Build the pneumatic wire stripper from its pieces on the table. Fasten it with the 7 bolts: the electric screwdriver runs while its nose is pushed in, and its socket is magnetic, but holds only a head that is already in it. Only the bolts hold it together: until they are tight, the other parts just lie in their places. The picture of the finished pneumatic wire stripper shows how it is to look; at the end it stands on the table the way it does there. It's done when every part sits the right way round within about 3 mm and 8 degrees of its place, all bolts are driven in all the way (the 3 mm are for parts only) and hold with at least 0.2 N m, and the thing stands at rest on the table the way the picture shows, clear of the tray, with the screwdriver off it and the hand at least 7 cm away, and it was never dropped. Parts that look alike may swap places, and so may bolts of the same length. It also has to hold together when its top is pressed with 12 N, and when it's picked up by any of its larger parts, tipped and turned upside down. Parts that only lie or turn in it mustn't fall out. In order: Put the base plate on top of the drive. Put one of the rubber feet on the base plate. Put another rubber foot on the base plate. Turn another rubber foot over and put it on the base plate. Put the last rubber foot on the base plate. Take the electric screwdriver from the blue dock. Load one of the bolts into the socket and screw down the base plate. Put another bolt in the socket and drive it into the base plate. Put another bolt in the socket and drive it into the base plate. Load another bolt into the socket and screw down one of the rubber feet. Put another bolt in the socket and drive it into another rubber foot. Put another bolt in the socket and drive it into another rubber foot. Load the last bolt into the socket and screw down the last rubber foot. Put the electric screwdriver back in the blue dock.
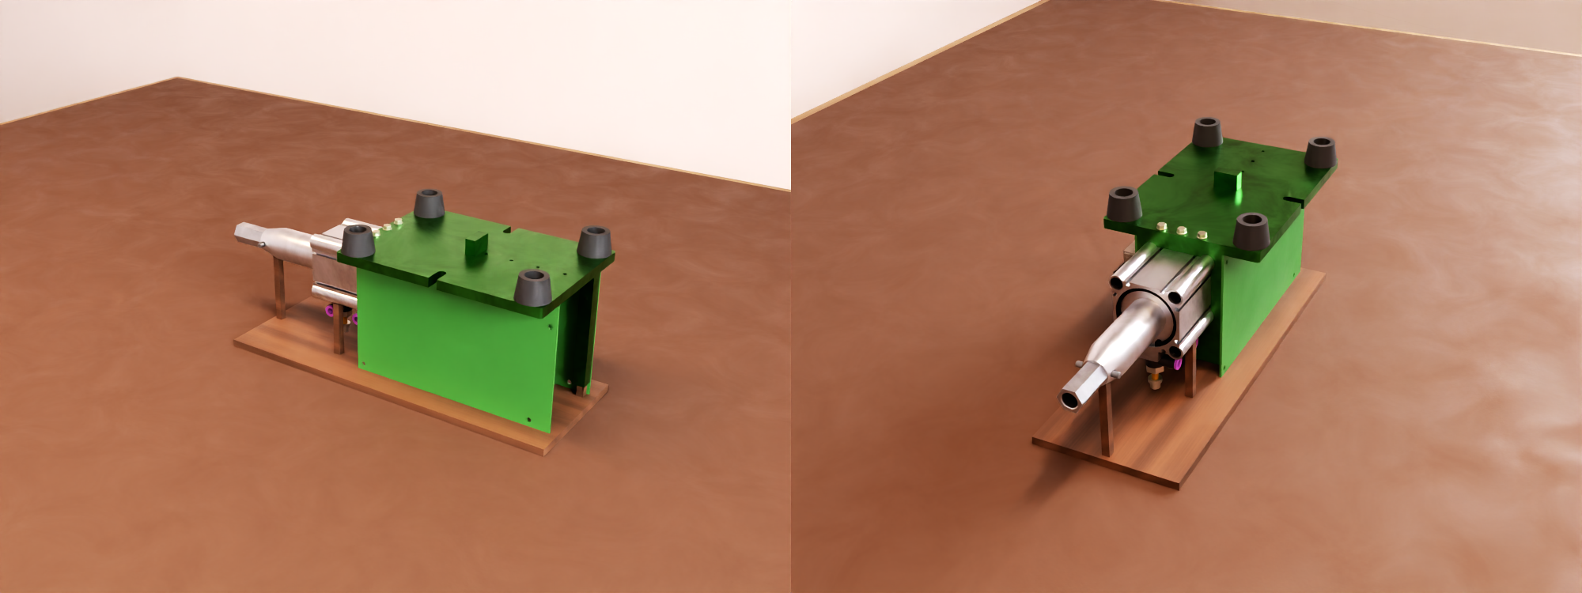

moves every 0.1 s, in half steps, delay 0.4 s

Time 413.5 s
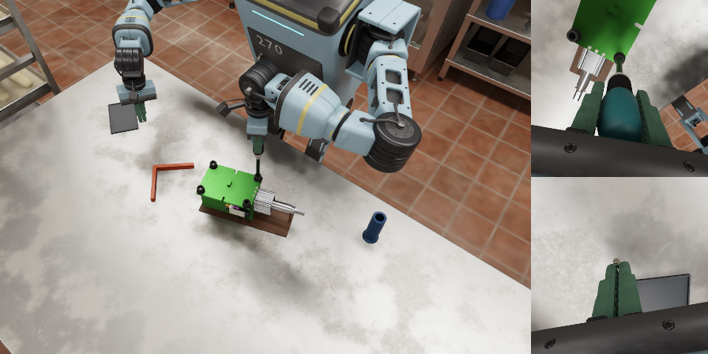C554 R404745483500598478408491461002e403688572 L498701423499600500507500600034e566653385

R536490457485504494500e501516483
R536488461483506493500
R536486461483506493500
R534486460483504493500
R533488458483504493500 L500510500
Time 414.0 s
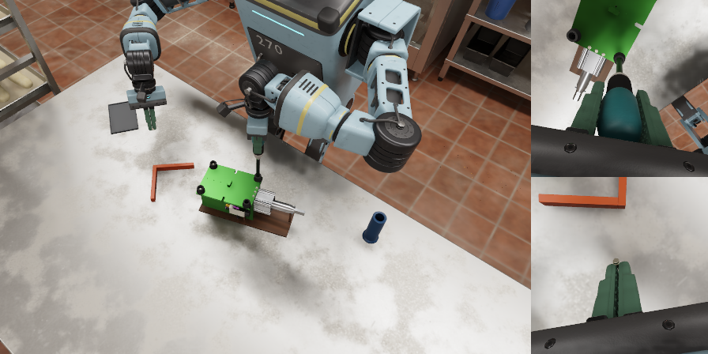C554 R414742472504593463406490467002e404692568 L498702423499600500507500600034e566654385

R533490460483506493500
R535492458483506495500 L500510500
R536490457483504495500
R534488456485504494500 L500510500
R533486458483506493500
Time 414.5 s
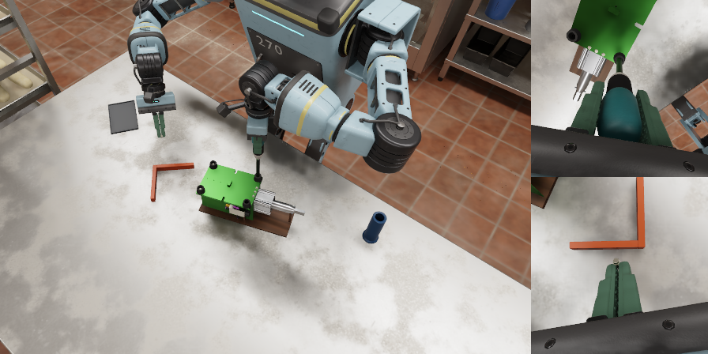C554 R424739460507585449404492474002e407698564 L498702423499600500507500600034e566654385

R534488460483506493500
R534490460483504493500
R534490460483504493500 L502510501
R534490462483506495500
R534488462483506495500
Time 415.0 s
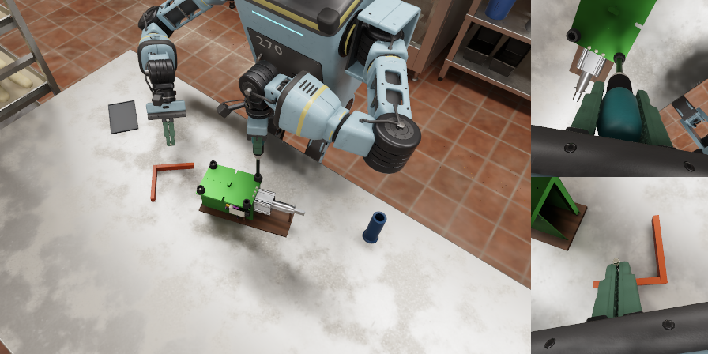C554 R434735449509576435402494480002e411707558 L498702423499600500507500600034e566654385

R536488461485506494500
R537488459485504494500
R537488459483504493500
R532486466485504494500
R522484475489504495500
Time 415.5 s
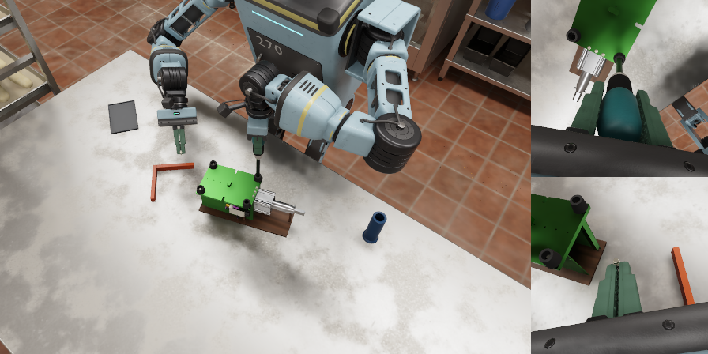C554 R443732438510564424401497485002e418715552 L498702423499600500507500600034e566654385

R511486485493504497500 L500508500
R505494493
hold
R500500500
hold
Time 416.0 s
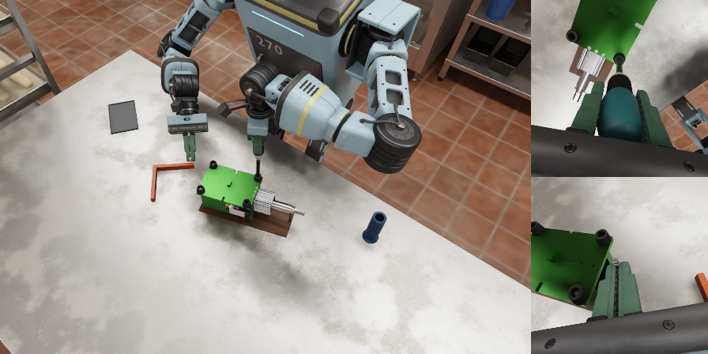C554 R451728430509554416401500489002e425722546 L498702423499600500506500600034e566654385

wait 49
L500502500
L501488498
L491468501500498500500
L476440505500492500500
L452430510500486500500
